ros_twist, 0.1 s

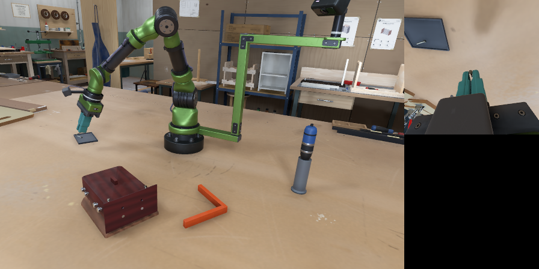R 255 -304 96, 18 -33 -93, 36 90 -25, 6. Camera 928 512 450, -85 -39 -35, -44 90 5

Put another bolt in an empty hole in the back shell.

twist: {linear: {x: 0.072, y: 0.077, z: 0.042}, angular: {x: -0.06, y: 0.13, z: 1.22}}
gripper: {position: 0.000}
